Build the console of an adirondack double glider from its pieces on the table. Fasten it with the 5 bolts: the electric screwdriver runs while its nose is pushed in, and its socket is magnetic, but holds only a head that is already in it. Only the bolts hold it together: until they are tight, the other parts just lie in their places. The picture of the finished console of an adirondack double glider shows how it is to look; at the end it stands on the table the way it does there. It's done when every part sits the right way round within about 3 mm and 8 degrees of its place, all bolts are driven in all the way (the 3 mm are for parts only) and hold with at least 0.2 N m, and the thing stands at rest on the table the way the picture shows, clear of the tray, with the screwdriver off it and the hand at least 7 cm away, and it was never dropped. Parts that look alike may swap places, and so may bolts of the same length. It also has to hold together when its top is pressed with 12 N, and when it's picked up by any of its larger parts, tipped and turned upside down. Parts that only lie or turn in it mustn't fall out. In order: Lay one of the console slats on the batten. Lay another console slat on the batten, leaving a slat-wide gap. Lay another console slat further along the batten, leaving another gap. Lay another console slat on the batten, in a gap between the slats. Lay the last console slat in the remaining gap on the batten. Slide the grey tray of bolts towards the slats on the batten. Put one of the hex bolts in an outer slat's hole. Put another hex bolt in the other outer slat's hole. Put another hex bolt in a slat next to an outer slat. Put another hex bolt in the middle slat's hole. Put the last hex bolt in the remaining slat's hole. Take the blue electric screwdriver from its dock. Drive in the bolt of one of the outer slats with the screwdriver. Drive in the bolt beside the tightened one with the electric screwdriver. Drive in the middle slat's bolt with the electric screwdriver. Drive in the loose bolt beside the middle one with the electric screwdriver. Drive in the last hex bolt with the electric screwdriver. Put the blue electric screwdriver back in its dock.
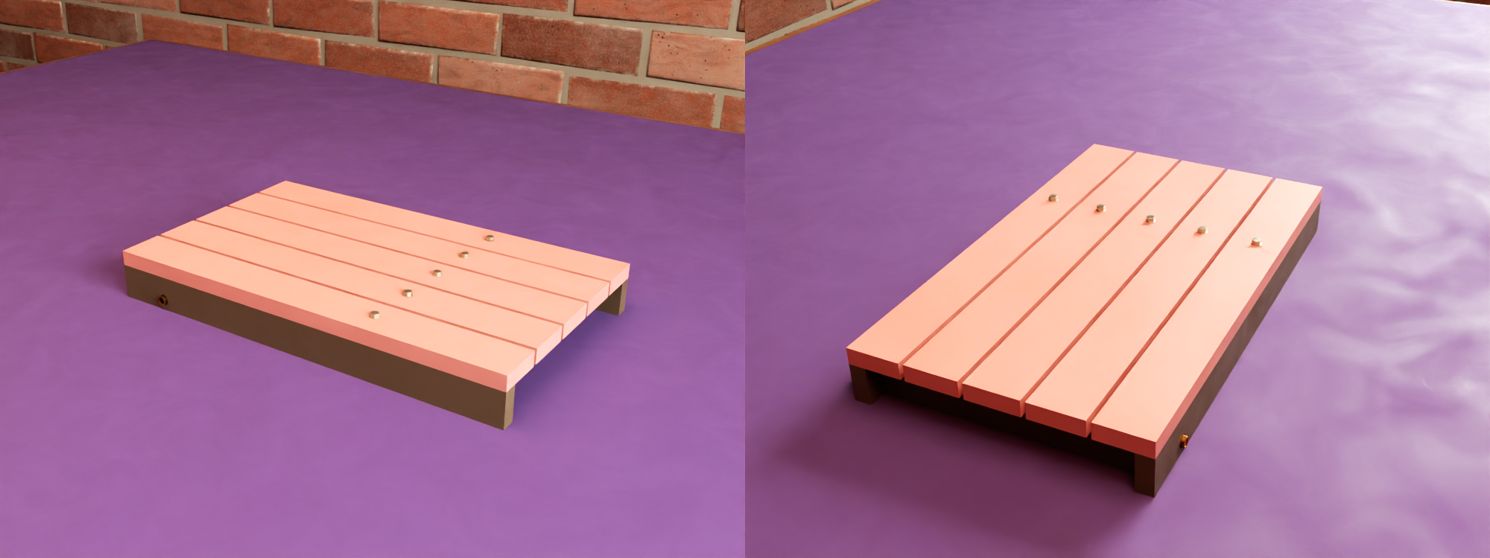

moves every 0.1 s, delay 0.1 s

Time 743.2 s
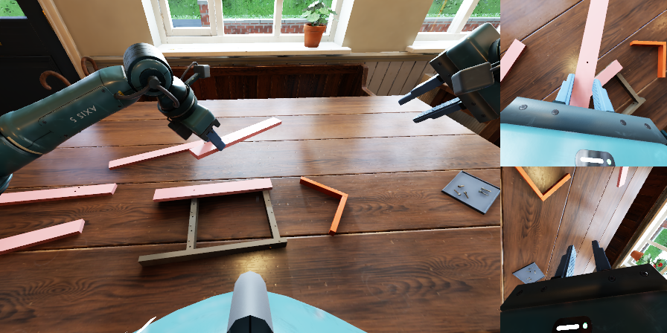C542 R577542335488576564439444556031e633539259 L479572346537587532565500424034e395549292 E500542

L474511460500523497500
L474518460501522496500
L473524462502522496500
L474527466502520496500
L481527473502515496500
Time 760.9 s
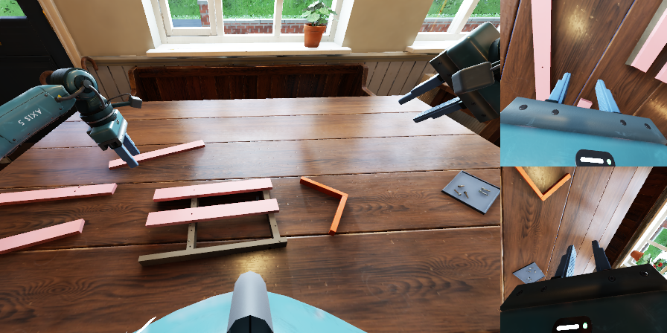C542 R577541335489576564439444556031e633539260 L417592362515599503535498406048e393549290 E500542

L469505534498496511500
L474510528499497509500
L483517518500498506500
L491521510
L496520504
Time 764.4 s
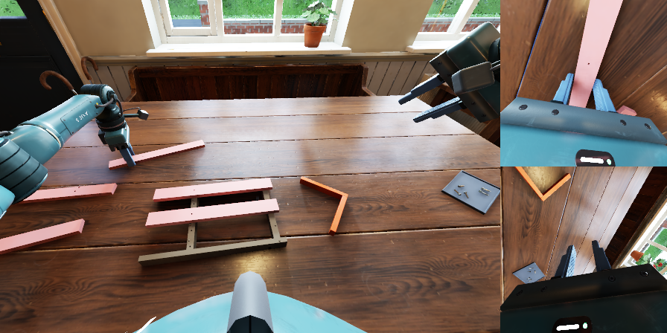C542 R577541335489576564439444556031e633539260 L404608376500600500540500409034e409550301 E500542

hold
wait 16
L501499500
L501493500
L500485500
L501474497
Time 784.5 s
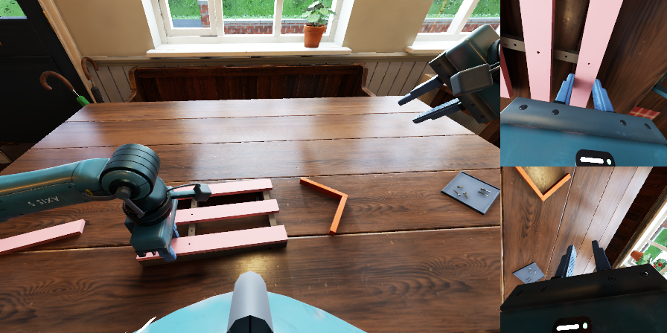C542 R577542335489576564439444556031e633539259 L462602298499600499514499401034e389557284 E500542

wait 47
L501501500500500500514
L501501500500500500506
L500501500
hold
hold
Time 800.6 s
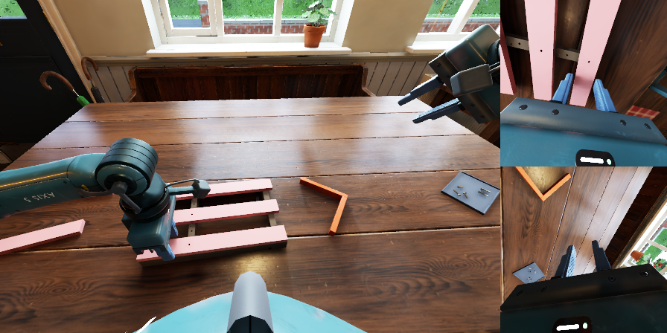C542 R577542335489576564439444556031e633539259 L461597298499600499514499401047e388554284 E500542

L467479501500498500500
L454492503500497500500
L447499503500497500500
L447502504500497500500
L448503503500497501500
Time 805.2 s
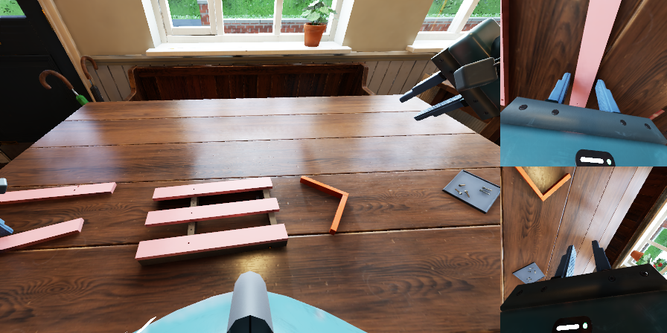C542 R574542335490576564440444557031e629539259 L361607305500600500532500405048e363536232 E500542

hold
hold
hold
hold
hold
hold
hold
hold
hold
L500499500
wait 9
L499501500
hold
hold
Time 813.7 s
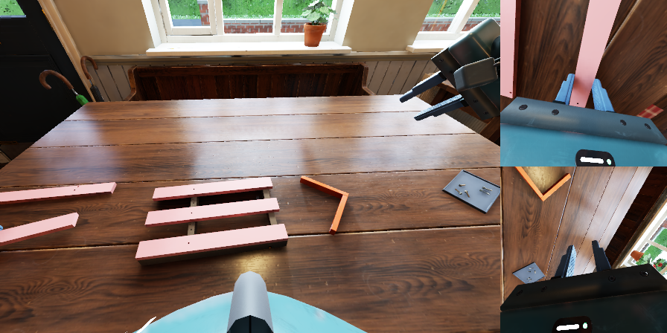C542 R574541335490576564440444557031e629539259 L361597306499600501532501405034e364535231 E500542

L540483508499502500500
L547492509499502500500
L549497510500502500500
L549498510500502500500
L550497510500503499500e501508526
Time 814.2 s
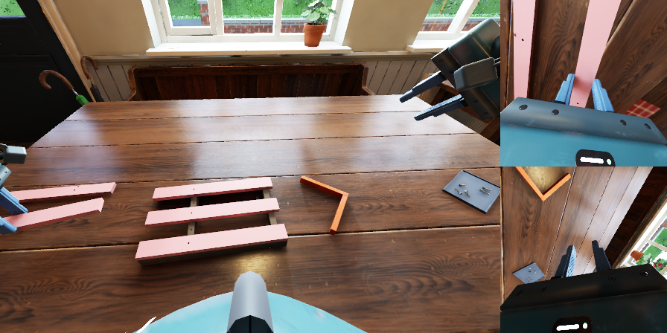C542 R574542335490576564440444557031e629539259 L384590310499600500528500404034e363539240 E500542

L550497510500503499500
L548498510500502500500e505509533
Re500501500 L548498511500502500500
L549498512500503499500e510509540
L550498513500503499500
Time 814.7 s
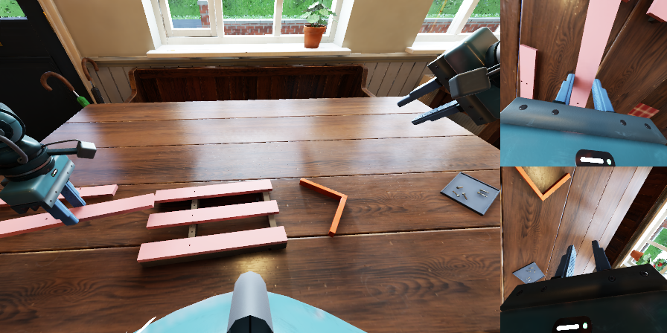C542 R577543335489576564439444556031e633539259 L415591313499600500525500403034e371547256 E500542

L550496513501503500500
L549498510500503500500
L549498511e524506543
L548498514500502500500
L550498515500503500500
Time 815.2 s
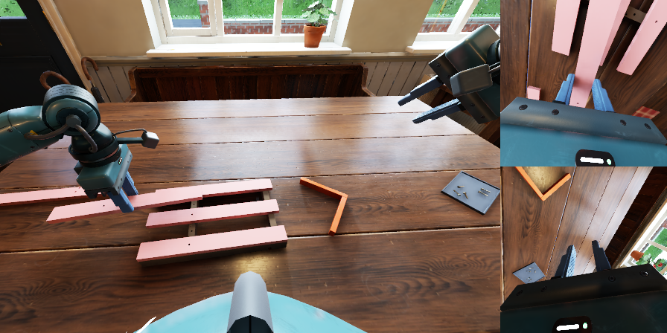C542 R577542335489576564439444556031e633539259 L442589319499600500520500402034e384549280 E500542

L550498513500503499500e533495538
Re500498499 L549497511501502499500
L547496511501502500500
L543498510500503500500
L538502509
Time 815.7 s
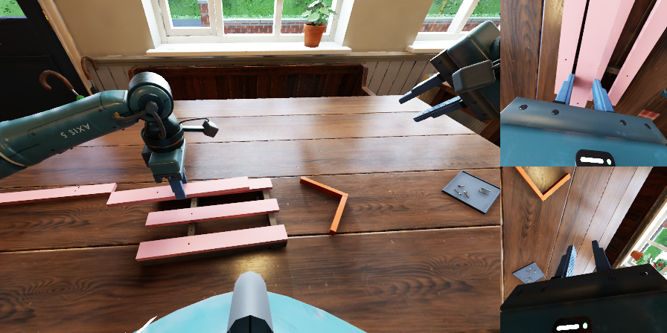C542 R574542335490576564440444557031e629539258 L465588328499600500514500401034e400548301 E500542

L531507507501501499500
L520515504501501499500
L509521502
L502519501
L500513500500500500500
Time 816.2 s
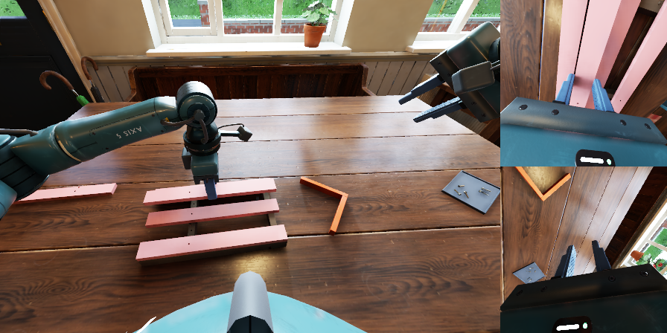C542 R574542335490576564440444557031e629539259 L477595330500600500512501401034e407552305 E500542

L499506500
hold
hold
hold
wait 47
L501502499
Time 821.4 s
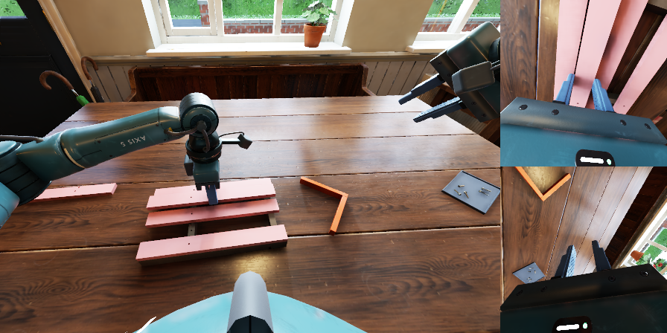C542 R574542335490576564440444557031e629539258 L477597331499600500512501401034e407553304 E500542

L501505499
L501507499
L500506500
hold
L500501501
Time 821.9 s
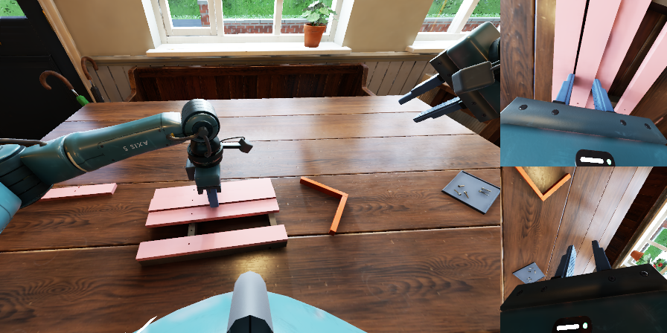C542 R574542335490576564440444557031e629539258 L477600330499600501512501401034e407554304 E500542

hold
L500500500
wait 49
L500500500500500500514
L500500500500500500506
hold
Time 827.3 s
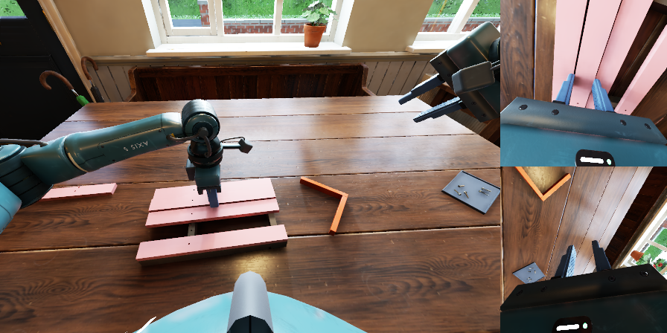C542 R574542335490576564440444557031e629539258 L477600330500600501512501401039e407554304 E500542

hold
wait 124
L500498500
L500492499
L497483499500500500508
L492472499
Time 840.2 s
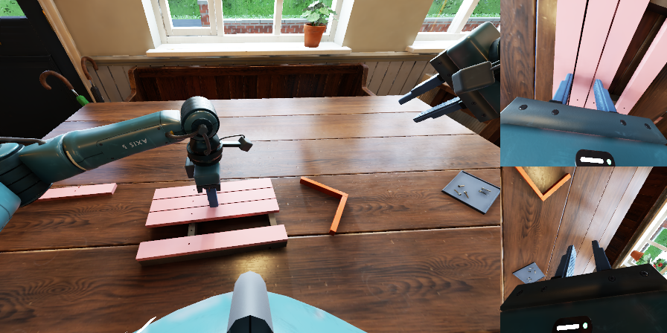C542 R574542335490576564440444557031e629539258 L477597330500600500512501401041e407552304 E500542

L483470499
L468482501
L456495503
L451502503
L451504503
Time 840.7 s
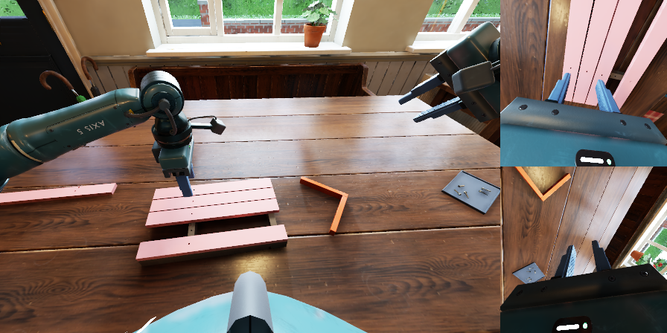C542 R574542335489576564440444557031e629539258 L458589331500600501512501401048e393548296 E500542

L448503504
L448501504
L449502504
L451503504
L451505504
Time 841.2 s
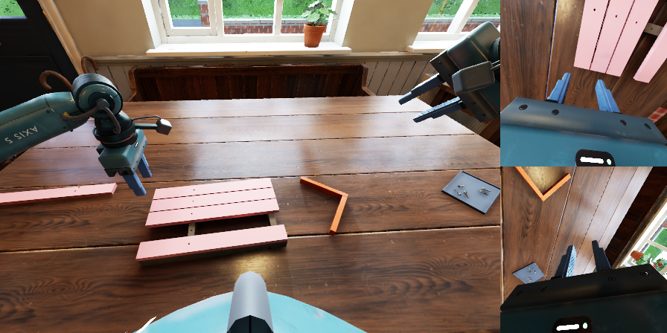C542 R574542335489576564440444557031e629539258 L431590334500600500512500401048e378548281 E500542

L449505504
L449505504
L450504503
L451502503
L451501503
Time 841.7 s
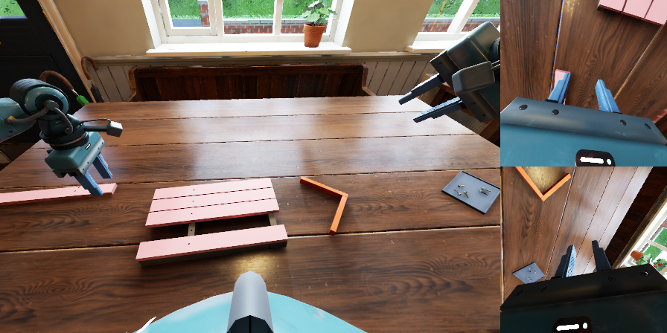C542 R574542335490576564440444557031e629539258 L403592336500600500512500401048e371547269 E500542

L451502503
L449503503
L449504504e497495493
L450504505
L451503505
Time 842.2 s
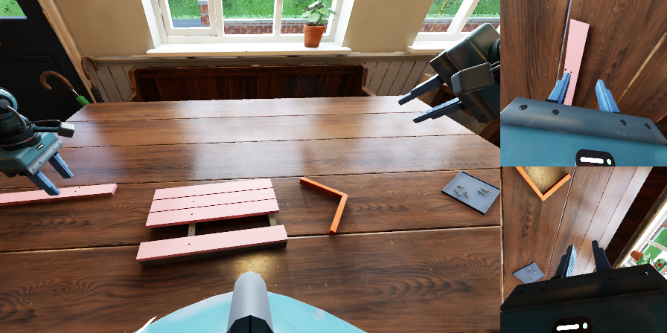C542 R577542335489576564439444556031e633537259 L378593335500600500513500401048e373544261 E500542

L451503504
L454503504
L462506503
L474514502
L486520502
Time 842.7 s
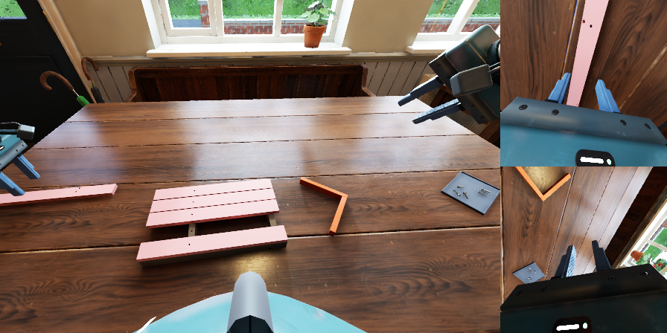C542 R577542335489576564439444556031e633538259 L356597337500600500513500401048e374545264 E500542

L496519501
L500514500
L500507500500500500500
hold
hold
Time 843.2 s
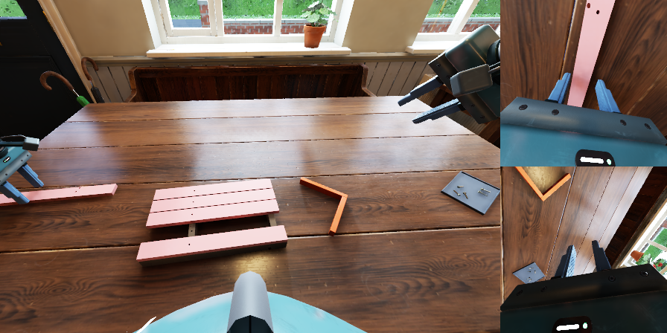C542 R577542335489576564439444556031e633538259 L355604337500600500513500401048e374547265 E500542

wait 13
L501501500
L501504502
L501508502
L501510502
L501509502
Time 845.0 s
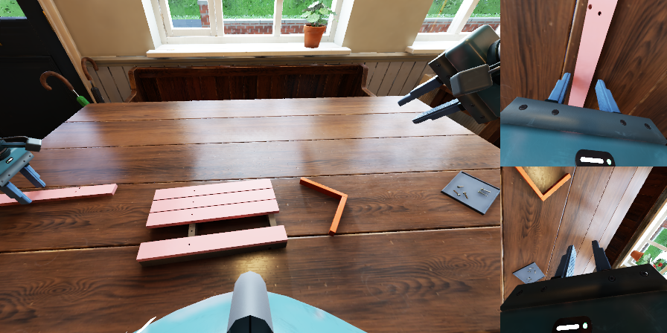C542 R577542335489576564439444556031e633538259 L355606338500600500513500401048e375548265 E500542

L501508501
L500505500
L499502500
hold
hold
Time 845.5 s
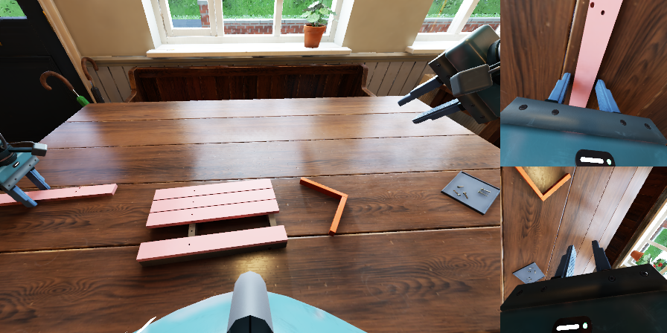C542 R577542335489576564439444556031e633538259 L355609338500600500513500401048e375549266 E500542

L500500500500500500477
hold
hold
hold
hold
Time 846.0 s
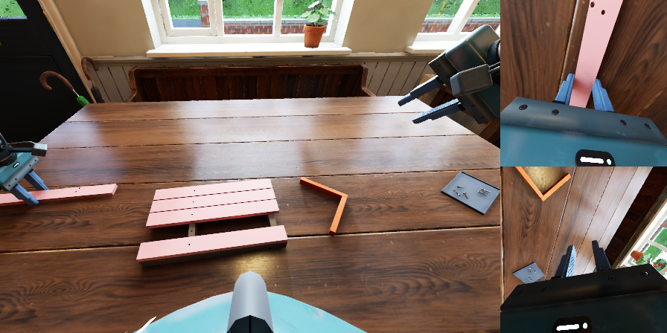C542 R577542335489576564439444556031e633538259 L355609338500600500513500401034e375549266 E500542

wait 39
R500500500500500500516
R497500500499500503500 L500496500
R493501501498501507500 L500489500
R484502501496501515500 L502478500
R473503501494501524500 L505467500500500499500
R466502502492501531500 L516465500500501495500
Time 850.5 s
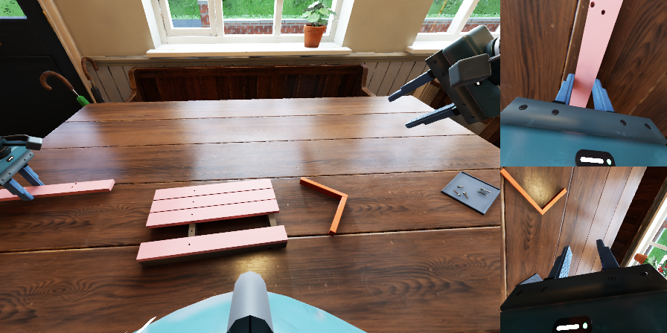C542 R570543335473576559453435561047e633539259 L356600338500600500513500401034e375546265 E500542

R462501503490501535500 L531470501500501491500
R460500503488500535500 L543478500500501487500
R461499502486499535500 L548483499500501485500
R461498502483498534500 L550485498500501484500
R461497503481496533500 L552485499500501483500
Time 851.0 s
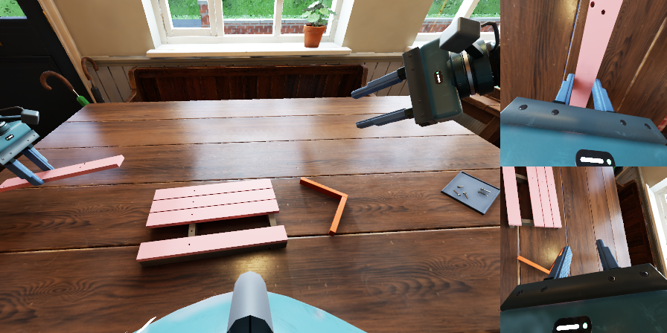C542 R548543337428555542497437578047e631545262 L379588338523597500511498401034e374545264 E500542

R462497503480495531500 L552485500500501483500
R463496501479493529500 L554485500500502483500e500499500
R464496500477491528500e484522523 L554485500501502483500
R465497501476489527500 L553484501501501483500
R466498501478490523500 L551484500500501484500
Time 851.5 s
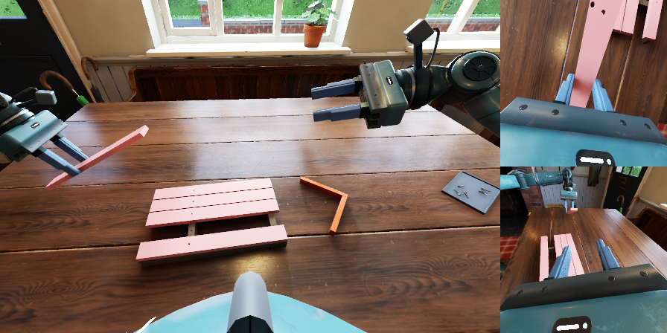C542 R528540338403519513509478597047e623557275 L407579338551586500507496400034e374545264 E500542

R468498502481491519500 L552484499500501484500
R470497501487493513500 L553485499501501483500
R471498500493496507500 L552486502501501483500
R474499500e488502512 L551486503501501483500
R480499500 L551486502501501483500e504505508
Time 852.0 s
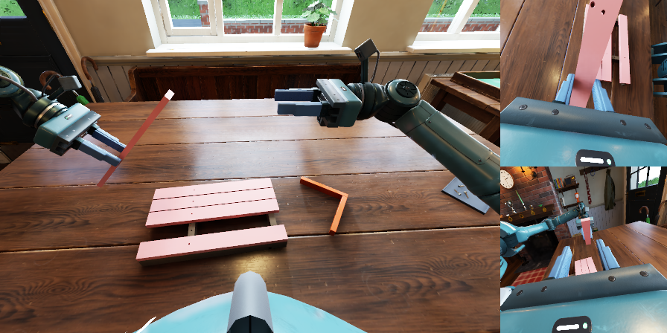C542 R512539339400500500500500600047e612565284 L435571338574567500504495400034e376548267 E500542

R488500499 L552486502502500483500
R495500499 L554485502502500484500
L554486500501501484500
L553486499501501483500
L552486498501500483500
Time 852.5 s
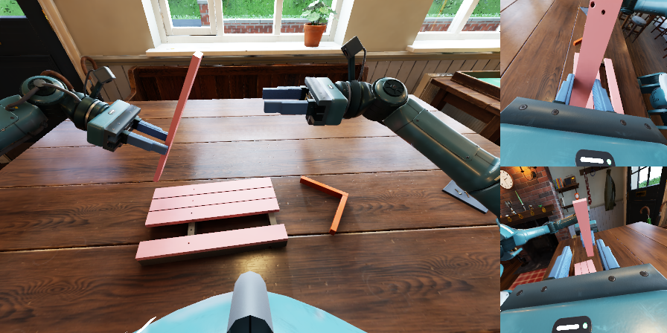C542 R506540340400500502502500600047e607565286 L462564340591542498500497400034e376554276 E500542

L551485497502500484500
R500500500 L551483497502500484500
L550480500502500484500
L547481502501500484500e522515519
L545484502501500485500
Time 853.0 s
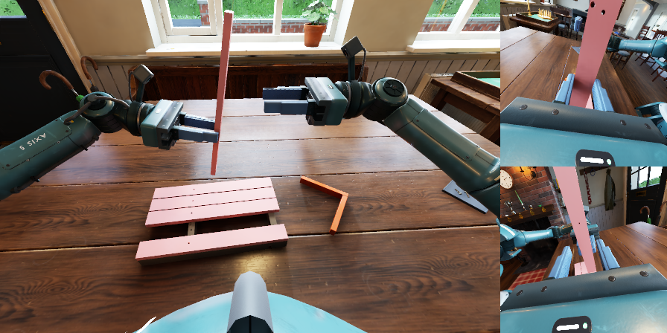C542 R506540340400500502502500600047e607565286 L489554339599514498498499400034e385563285 E500542

L536488501501500488500
L523492501501500492500
L511495501501500496500
L504499500
hold
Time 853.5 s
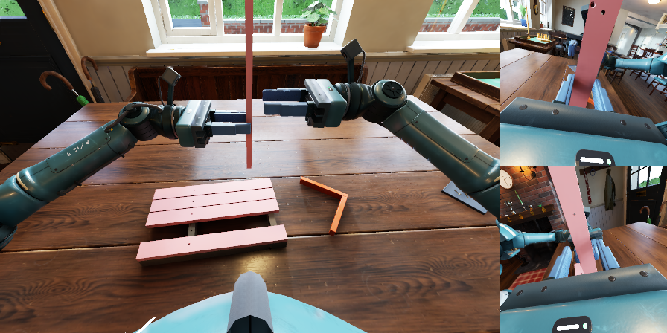C542 R509539339400500501501500600047e611565286 L503550338600501500500501400034e396568287 E500542

hold
L500500500
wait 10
R497500499
R493499498
R490499498
R490499498501500500500
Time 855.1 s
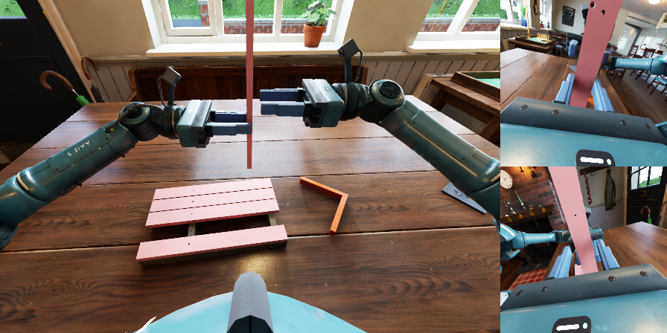C542 R506539338400500501501500600047e610565287 L503550338600501500500501400034e396568287 E500542

R491499499
R493500500
hold
R499500500
hold
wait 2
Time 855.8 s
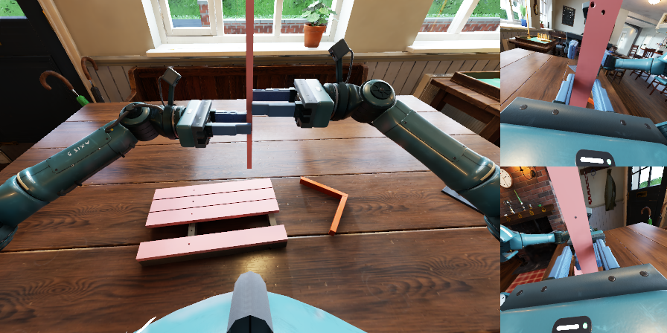C542 R503539338400500500500499600047e608565288 L503550338600501500500501400034e396568287 E500542

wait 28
R499500501
hold
hold
hold
hold
hold
hold
hold
hold
hold
R500500500500500500477
hold
hold
hold
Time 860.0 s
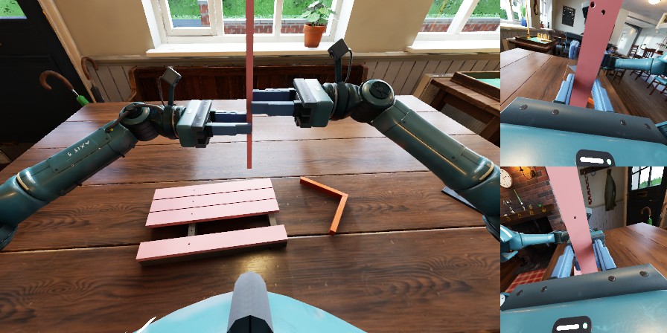C542 R503539338400500500500499600034e608565288 L503550338600501500500501400034e396568287 E500542

hold
hold
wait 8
L500500500500500500518
hold
L500500500
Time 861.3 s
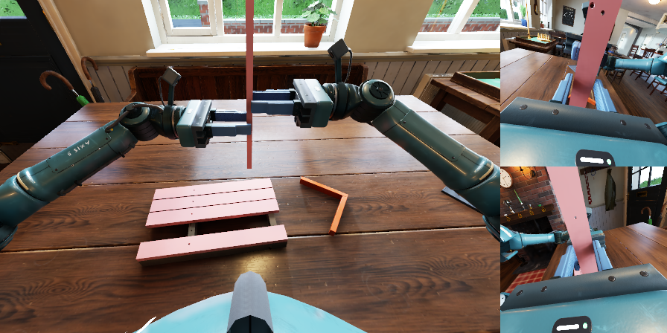C542 R503539338400500501501499600034e608565288 L503550338600501500500500400049e396568287 E500542

hold
hold
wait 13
R505500500 L496500500
R511500499 L490501500500500500496
R508508495501500493500 L479500500501498502500
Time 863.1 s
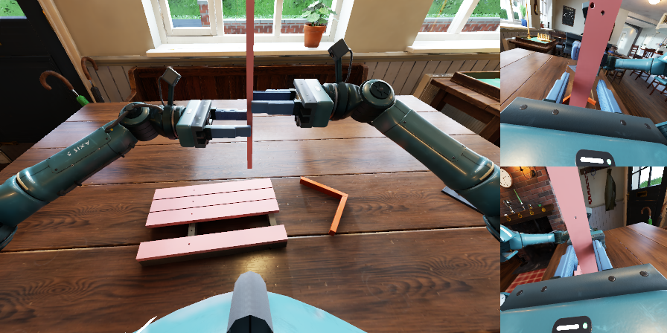C542 R504539338400500501501499600034e609565287 L502550338600501500500500400052e395568286 E500542

R499519489501500482500e511475501 L467497501502495506500
R489526485502499476500 L457496500503490515500
R483527484502499474500 L452497500505484523500
R482528484502499473500 L449496500507481528500
R484529485502499473500e487467516 L449495499507481529500
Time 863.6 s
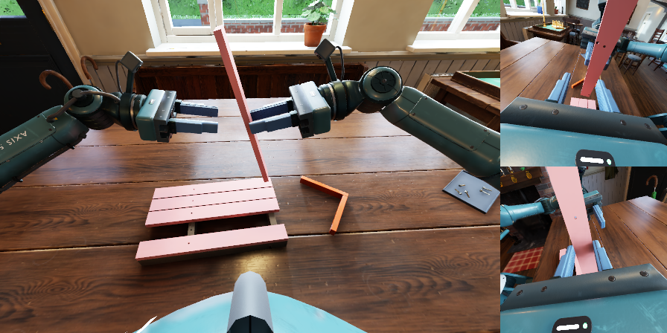C542 R498551333407537501500497600034e606550291 L478549340595526518516509402048e375551275 E500542

R485530485502499474500 L447494499506481530500
R485529485502499474500 L444494498505481530500
R485529485501498473500 L441495497505481530500
R486527485501498473500e463470520 L441493495504482531500
R487525485501498474500 L445492495503483530500
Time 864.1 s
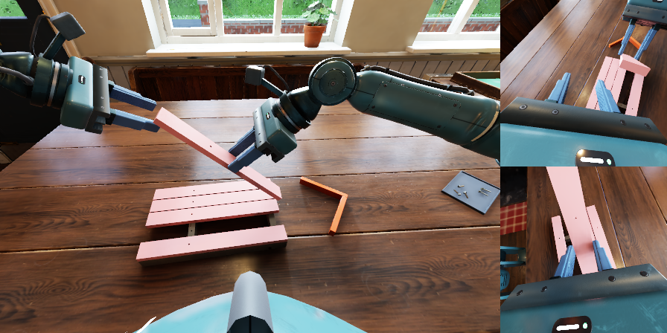C542 R492567323437578499493496600034e595534302 L450546337554565553539537415048e371538258 E500542

R488525485501498474500 L450490497503485528500e500488498
R487524484501498474500 L461492499502489522500
R486524482502498474500 L474495500501492515500
R487525482501498476500 L486498500500496508500
R489525484500498480500
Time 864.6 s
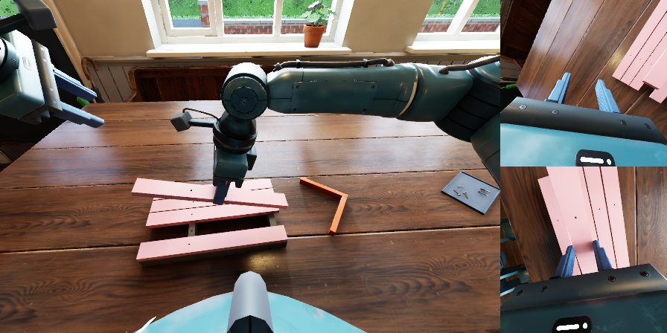C542 R484582314482598499488498599034e566524309 L429542336512576564538556426048e371534257 E500542

R493526490500499486500
R497526495500500493500
R499522498500500498500
R500517499e498505500
R501510500
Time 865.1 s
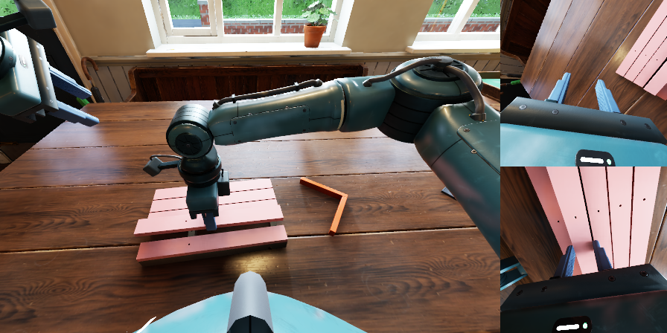C542 R482595310500600499487501599034e556527310 L428542336511576563538556426048e372535258 E500542

hold
hold
hold
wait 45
R500501500
R501503500501499499500
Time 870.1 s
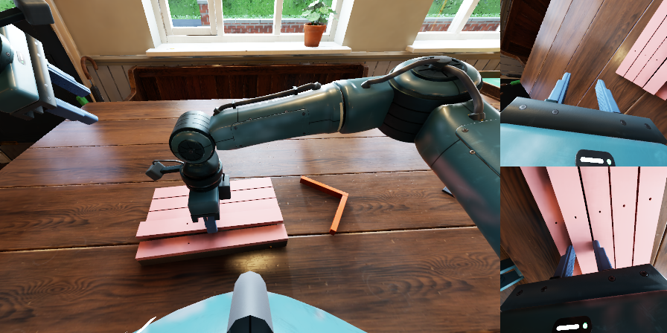C542 R479596312500600499489501599034e553528310 L426542338512576563537556426048e368535261 E500542

R501505501
R501505501
R500505501
R500504500
R500503500
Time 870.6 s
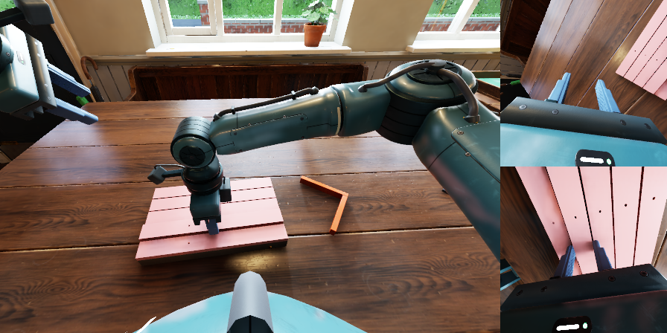C542 R479599312501600500488500599034e552529310 L426542338512576563537556426048e368535261 E500542

hold
hold
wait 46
R501500500
R501500500499500500500
hold
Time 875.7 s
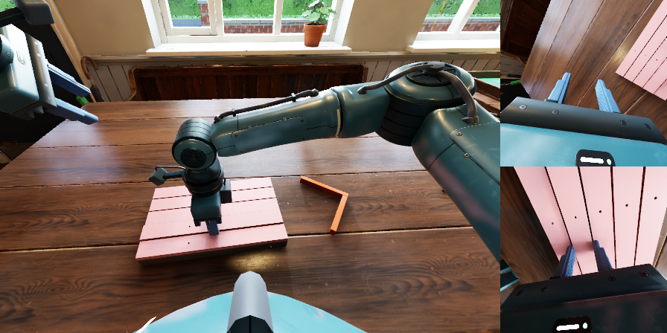C542 R479600312500600500488500599034e553529310 L426542338512576563537556426048e368535261 E500542

hold
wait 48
R500500500500500500514
R500500500500500500506
hold
hold
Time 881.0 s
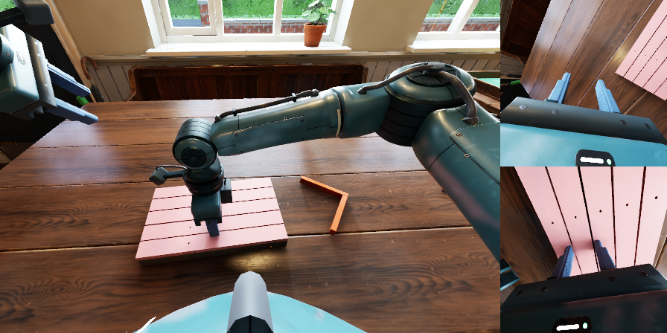C542 R479600312500600499488501599040e553529310 L426542338512576563537556426048e368535261 E500542

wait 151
R501494500
R502486500500500500540
R508476502500499500540
R516470505500498499540
R530477507500498500540
